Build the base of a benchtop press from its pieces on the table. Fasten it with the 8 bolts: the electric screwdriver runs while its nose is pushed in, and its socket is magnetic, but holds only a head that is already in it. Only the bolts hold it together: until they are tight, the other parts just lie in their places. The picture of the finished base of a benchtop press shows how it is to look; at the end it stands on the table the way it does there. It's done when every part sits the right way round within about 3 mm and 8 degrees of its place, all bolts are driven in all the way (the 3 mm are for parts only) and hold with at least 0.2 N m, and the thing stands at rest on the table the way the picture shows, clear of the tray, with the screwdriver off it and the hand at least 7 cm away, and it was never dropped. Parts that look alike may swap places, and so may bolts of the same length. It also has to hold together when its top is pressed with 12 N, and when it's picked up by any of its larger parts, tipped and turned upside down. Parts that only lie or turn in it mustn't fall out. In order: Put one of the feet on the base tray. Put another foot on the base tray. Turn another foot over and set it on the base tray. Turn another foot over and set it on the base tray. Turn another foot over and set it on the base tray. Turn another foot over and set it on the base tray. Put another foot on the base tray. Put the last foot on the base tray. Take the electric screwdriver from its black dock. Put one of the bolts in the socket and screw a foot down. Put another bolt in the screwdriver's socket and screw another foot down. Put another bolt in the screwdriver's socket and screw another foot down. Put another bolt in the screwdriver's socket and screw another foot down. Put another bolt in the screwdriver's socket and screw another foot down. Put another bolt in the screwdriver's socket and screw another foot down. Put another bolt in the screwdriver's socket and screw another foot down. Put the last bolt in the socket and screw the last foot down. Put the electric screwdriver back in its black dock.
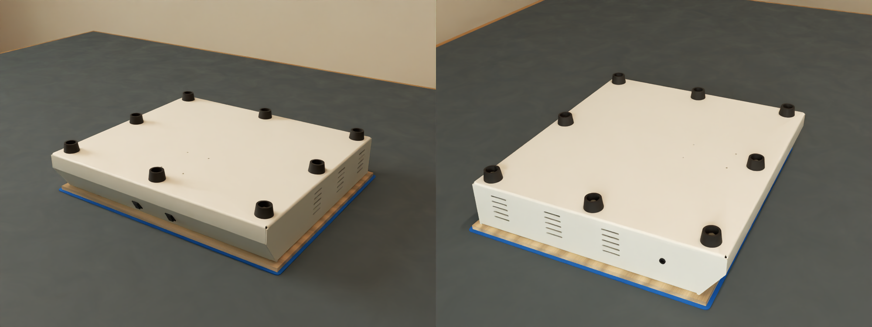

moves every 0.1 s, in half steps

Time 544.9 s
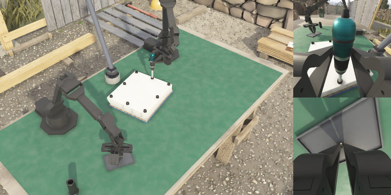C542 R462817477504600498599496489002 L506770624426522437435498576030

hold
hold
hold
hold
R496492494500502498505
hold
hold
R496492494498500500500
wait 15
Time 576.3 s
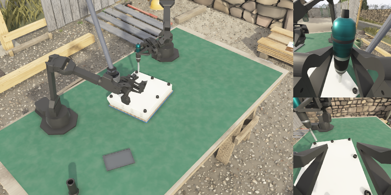C542 R494766577561534572576503435060 L485755624414519453453502588030

L550474357500474500500
L552476357500474502500
L552476357500474502500
L552476359498476504500
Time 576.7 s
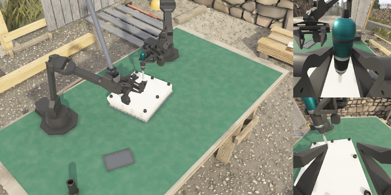C542 R494766577561534572576503435060 L492756603421521443441499581030

L548476369496478504500
L543474386494482504500
L533472414494486504500
L526470439
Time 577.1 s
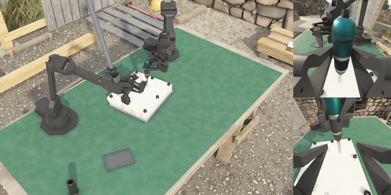C542 R494766577561534572576503435060 L498757586426521436434498575030

L516468463494494502500
hold
hold
hold
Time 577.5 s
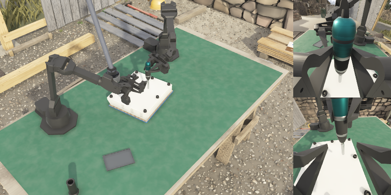C542 R494766577561534572576503435060 L499757584427522435433498575030

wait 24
R506482506
R509480511
R517480519
R526478532
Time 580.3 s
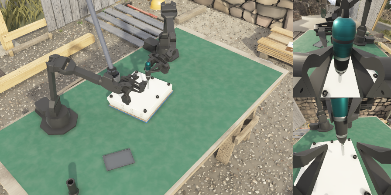C542 R495766578561534572576503435060 L499757584427522435433498574030

R536478542
R541476552
R543474555502500494500
R541474552
